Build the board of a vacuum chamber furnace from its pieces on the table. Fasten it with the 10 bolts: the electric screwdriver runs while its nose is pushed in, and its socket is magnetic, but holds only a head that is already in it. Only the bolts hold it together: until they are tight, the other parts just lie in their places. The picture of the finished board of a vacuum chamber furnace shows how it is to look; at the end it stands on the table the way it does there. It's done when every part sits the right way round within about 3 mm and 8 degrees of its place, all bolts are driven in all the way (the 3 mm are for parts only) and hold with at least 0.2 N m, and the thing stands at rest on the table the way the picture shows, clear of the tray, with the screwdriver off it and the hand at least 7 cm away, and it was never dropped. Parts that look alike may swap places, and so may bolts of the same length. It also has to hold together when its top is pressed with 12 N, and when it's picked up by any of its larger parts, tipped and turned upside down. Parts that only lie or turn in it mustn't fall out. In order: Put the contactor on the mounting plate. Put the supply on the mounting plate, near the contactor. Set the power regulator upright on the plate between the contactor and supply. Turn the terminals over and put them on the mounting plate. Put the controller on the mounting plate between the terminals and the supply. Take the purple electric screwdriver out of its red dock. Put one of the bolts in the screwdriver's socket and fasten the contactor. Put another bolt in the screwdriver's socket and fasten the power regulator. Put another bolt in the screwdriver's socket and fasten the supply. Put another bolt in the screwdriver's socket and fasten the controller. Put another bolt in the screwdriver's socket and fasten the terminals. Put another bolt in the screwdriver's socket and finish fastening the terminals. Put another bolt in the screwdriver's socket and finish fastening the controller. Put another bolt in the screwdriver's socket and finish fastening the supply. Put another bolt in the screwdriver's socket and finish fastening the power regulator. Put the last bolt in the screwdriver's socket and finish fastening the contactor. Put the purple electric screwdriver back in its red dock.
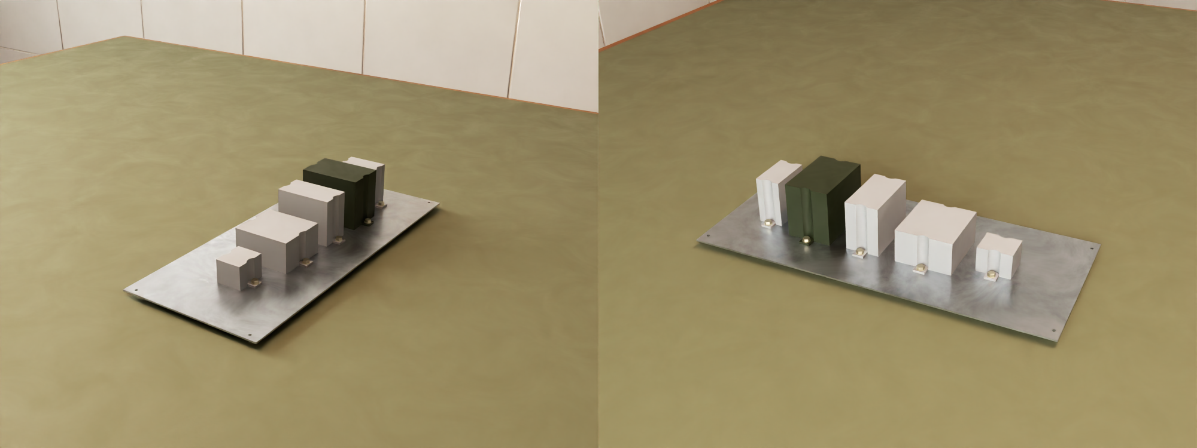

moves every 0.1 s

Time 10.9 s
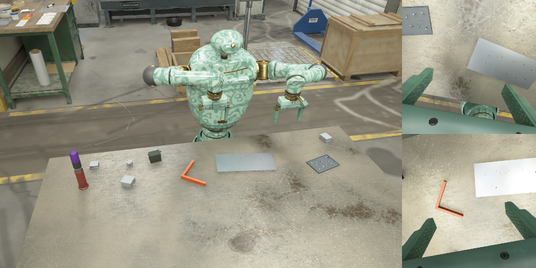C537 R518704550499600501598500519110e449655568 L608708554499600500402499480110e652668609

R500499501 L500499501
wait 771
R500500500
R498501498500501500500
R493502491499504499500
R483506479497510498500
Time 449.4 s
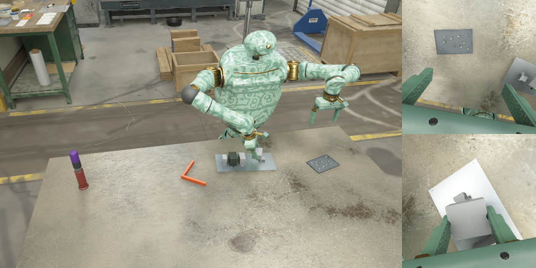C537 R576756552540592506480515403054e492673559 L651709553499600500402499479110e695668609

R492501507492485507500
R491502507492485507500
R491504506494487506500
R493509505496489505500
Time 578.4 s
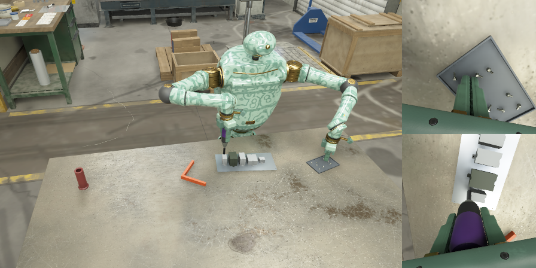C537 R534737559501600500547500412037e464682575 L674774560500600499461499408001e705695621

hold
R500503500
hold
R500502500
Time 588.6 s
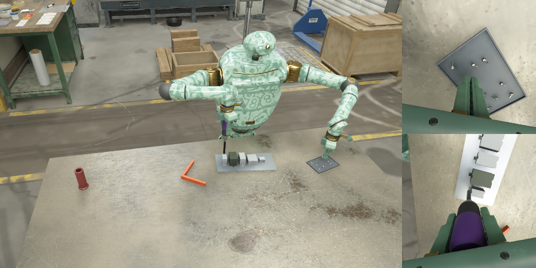C537 R534725559501600500550500413037e465676575 L670769559495600498464496407001e705693620

R512472490500505500500 L454489487497492517500
R517477485500506500500 L449491485497491519500
R519482482500507500500 L447490484498492520500
R520485482499507500500 L447490484498492520500
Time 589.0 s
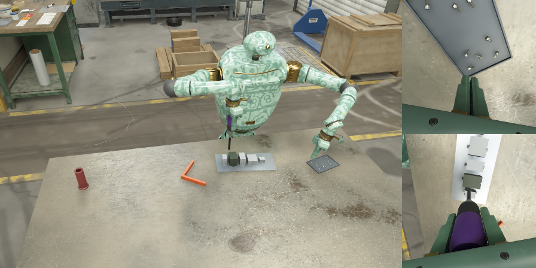C537 R541715554501600501542501409037e472671570 L649765553470595493477486404001e703695616

R520484482499508500500 L448489483498492520500
R520482482499508500500 L449489483499492521500
R520482481499507500500 L449489483500492521500
R519483481499507500500 L449489483500492521500e487513486
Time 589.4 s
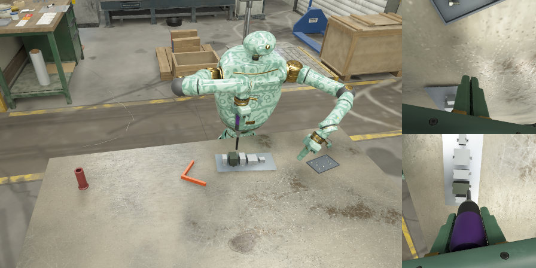C537 R549709546500600500532500405037e482666566 L627761546445583488493482402001e698700610

R518483481500508499500 L449488483500493520500
R518483482500508499500 L450489483501493520500
R518483483499507500500 L450490483502493521500
R519482482499507500500 L449490483502494521500
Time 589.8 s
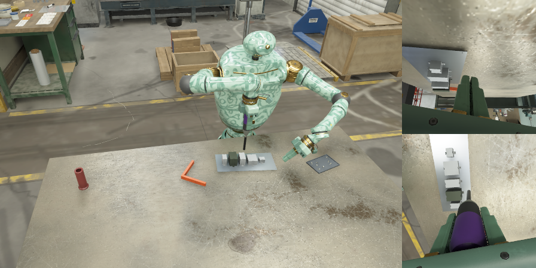C537 R557702537501600501521500402037e492662563 L605757539425564484508484402001e691707604

R519482482499508500500 L448489484502495521500
R518485482500508500500 L447487486502495521500
R517489484499506500500 L449485487502495521500
R513497489499504500500 L452485486503496520500
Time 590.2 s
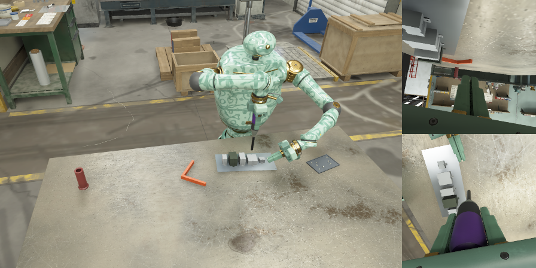C537 R565696530500600501510500401037e503658561 L583752533411541481518492402001e679719598

R508506495499503500500 L458487486503496518500
R503514498 L467490490502497514500
R500516500500500499500 L479494495501498509500
R499513502 L490497498
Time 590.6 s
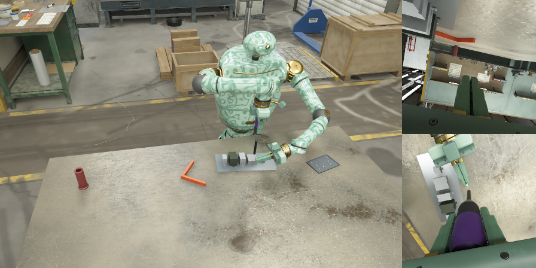C537 R567701528501600500508500400037e504661560 L569747528405523479522500402001e667728596

R499507502 L497499499500500502500
hold
R500499501 L500500501500500500500
hold
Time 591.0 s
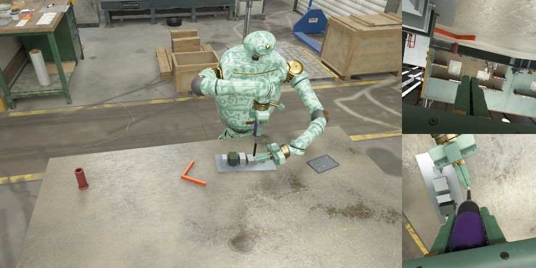C537 R567704528501600500508500400037e503662559 L568747528405521478522501402001e666728596

hold
hold
hold
L500499501
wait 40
R501499501
R502500501500501500500
R503502501500502500500
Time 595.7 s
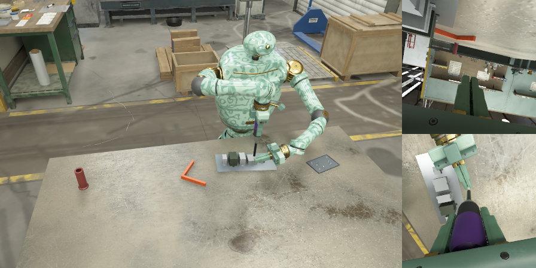C537 R567704528501600500507500400037e504662559 L568747528405521478522501403001e666728596

R504504501500502500500
R504504501
R503503501
R502502501
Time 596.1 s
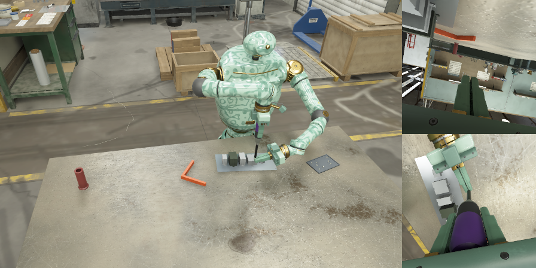C537 R569706528501600500506500400037e505664559 L568747528405521478522501403001e666728596

R500501501 L500499501
R500500501500499500500
R500500499500496500500
R500499500500498500500
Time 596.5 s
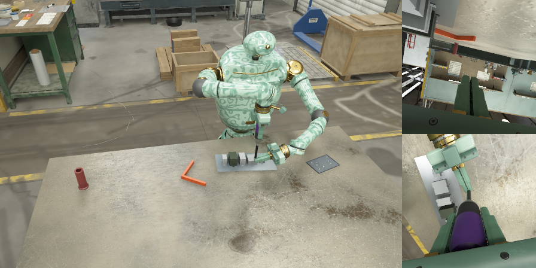C537 R569707528501600500508500400037e505664558 L568747528405521478522501403001e666728596

R501499503499506500500
R500499504
R498499502500497500500 L500498501
hold
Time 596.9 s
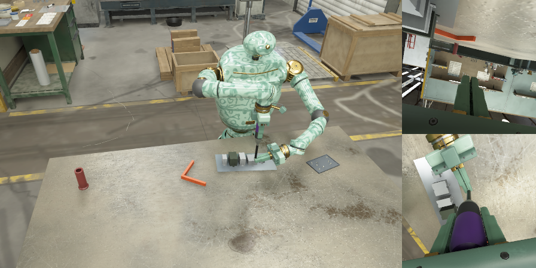C537 R569707528501600500506500400037e504664559 L568747528405521478522501402001e666728596

R501499499500503500500
hold
R500498503500497500500
R498498503
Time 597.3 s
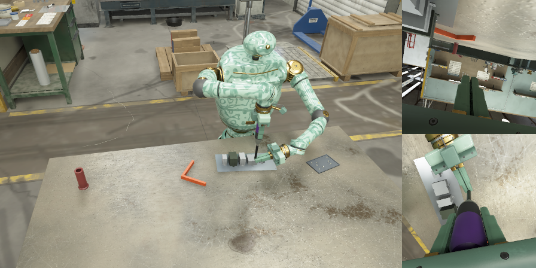C537 R569708528501600500506500400037e505664558 L569747528405521478522501403001e666728596

R497498500500503500500
R499499498501504500500
R501499500500493501500
R501499502499493501500
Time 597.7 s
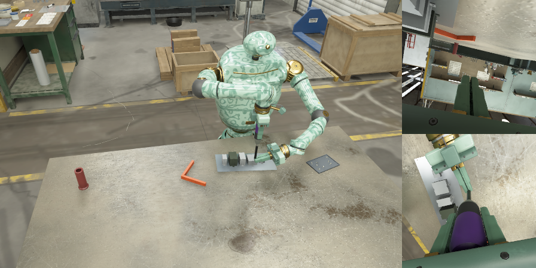C537 R569708528501600501508501400037e505664558 L568747528405521478522501403001e666728596

R501498503499509501500
R500499502499514500500
R500500501500502500500
R499500501500494500500
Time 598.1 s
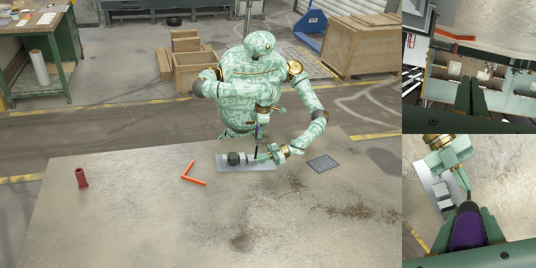C537 R569708528501600500499500400037e505664558 L568747528405521478522501403001e666728596

R499499501500495500500
hold
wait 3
R500499501
hold
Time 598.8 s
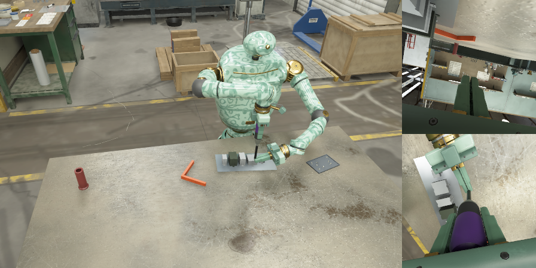C537 R569708528501600500505500400037e504664559 L568747528405521478522501403001e666728596

hold
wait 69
L500499501500500500515
L500499501500500500507
hold
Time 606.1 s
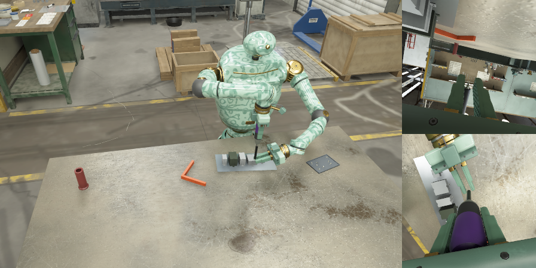C537 R569708528501600500505500400037e504664558 L568747528405522478522501403007e666728596

R500495502 L502500501
R499492503500499500500 L506499502
R493493511500496500500 L513499505497501498500
R487497520500493500500e480504503 L520499507495501496500
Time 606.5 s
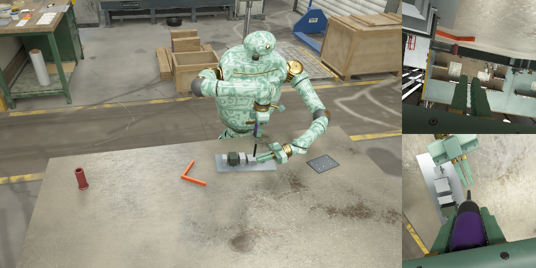C537 R567706531501600500509500400037e503663559 L572747529405523478522498402007e669728597

R479504531500489500500 L526501507490503491500
R474511540500487500500 L530504506484506486500e523485504
R472516544501486500500 L531506505480509482500
R472518544501485500500 L531507506479510480500
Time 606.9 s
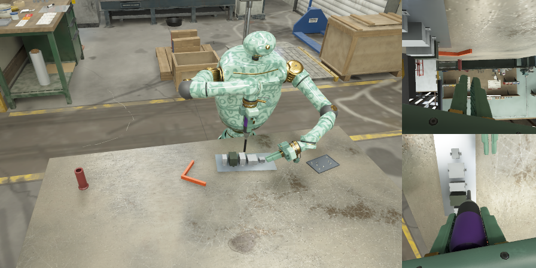C537 R556712547501600499527499404037e489668562 L585749531409537480510471405007e678722599

R472516543501485500500 L531507507478512480500
R473514541501485501500 L532507507479514480500
R478518533501488501500 L532506507480515480500
R484524523501492500500 L532507507481515480500
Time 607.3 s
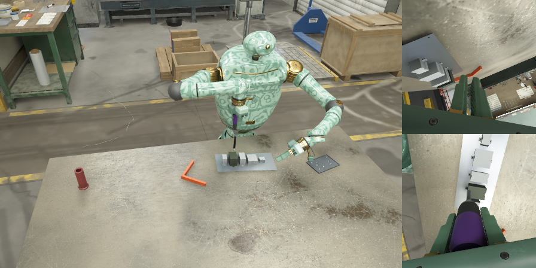C537 R546720562501600500545499411037e476673567 L599752533419556482480445419007e685716602

R491528512501496500500 L533507507481517480500
R496527504 L533506506482518480500
R499521501 L533505506484520481500
R500512501 L533506506485520481500
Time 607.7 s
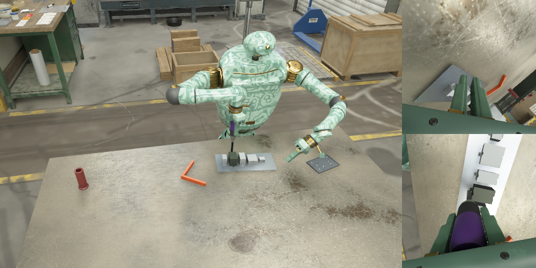C537 R545731563501600501547500412037e473679568 L613755535433573485444438445007e690711604

R500504501 L534507506486521481500
R500500501 L534507506487522481500
L534507506489524482500
L536507506490524482500
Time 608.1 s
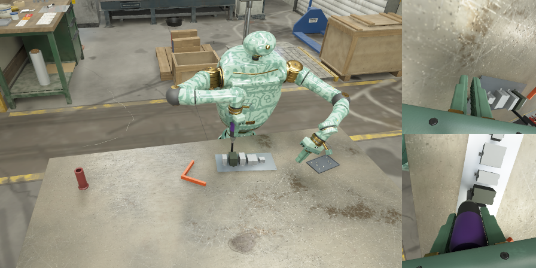C537 R545731564501600500547500412037e473680568 L628758537450586489416449480007e692708606

L535506506491525482500
L534505506492526482500
L533504507494526483500
L535504508495526483500
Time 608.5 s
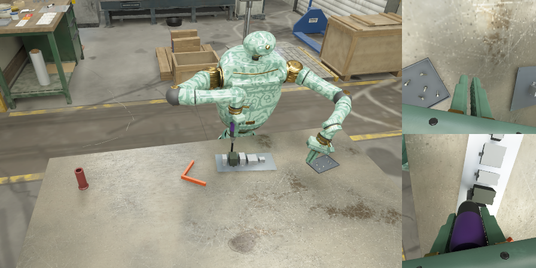C537 R545731563501600500547500412037e473680568 L643760539470595494406472519007e694705607

L535504508496527484500
L535505508498527484500
L534506507499526485500
L532507506500525486500
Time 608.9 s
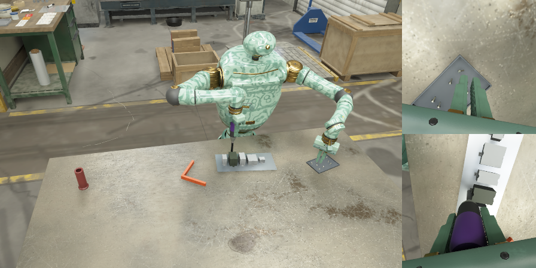C537 R545731563501600500547500412037e473680568 L657763542490600498417493555007e696703608

L525511504501519489500
L515515502501512493500
L506514500
L502510500500502499500
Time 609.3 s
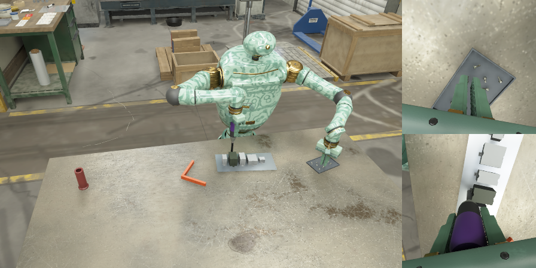C537 R545731563501600500547500412037e473680568 L663769543499600500426499567007e696705609

L500505501
hold
hold
hold
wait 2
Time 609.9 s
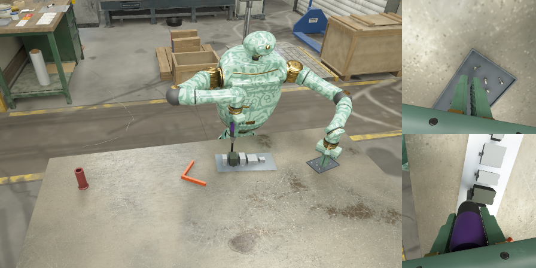C537 R545731564501600500547500412037e473680568 L663770543499600500426499567007e695706609

hold
hold
hold
hold
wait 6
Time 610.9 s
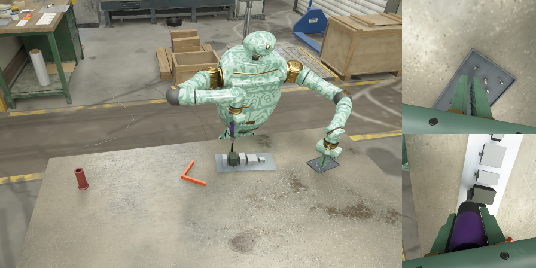C537 R545731564501600500547500412037e473680568 L663769543499600500426499567007e695706609

hold
hold
hold
hold
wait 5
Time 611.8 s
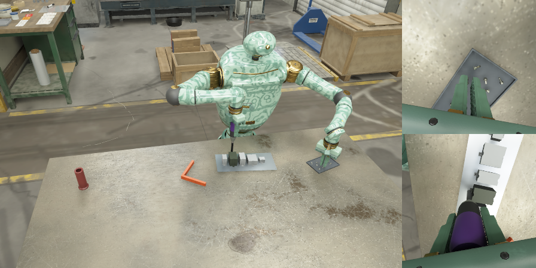C537 R545731564501600500547500412037e473680568 L663769543499600500426499567007e695706609

hold
hold
hold
hold
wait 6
